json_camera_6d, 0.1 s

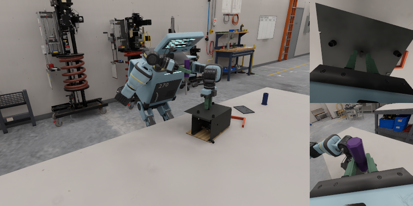R 185 -177 1056, 94 33 9, -3 35 -94, 28. L 335 22 1202, 3 94 35, 73 -26 64, 27. Base. Camera 624, -4 -94 -35
{"right": {"position": [0.185, -0.177, 1.056], "rotation": [0.341, -0.877, -0.338, -0.031, 0.349, -0.937], "gripper": 0.028}, "left": {"position": [0.335, 0.022, 1.202], "rotation": [-0.687, -0.234, 0.687, 0.725, -0.263, 0.636], "gripper": 0.027}, "base": [0.000, 0.000, 0.000]}

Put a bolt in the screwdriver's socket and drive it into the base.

{"right": {"position": [0.185, -0.177, 1.056], "rotation": [0.341, -0.877, -0.338, -0.030, 0.350, -0.936], "gripper": 0.000}, "left": {"position": [0.336, 0.026, 1.204], "rotation": [-0.687, -0.234, 0.688, 0.726, -0.264, 0.635], "gripper": 0.027}, "base": [0.000, 0.000, 0.000]}
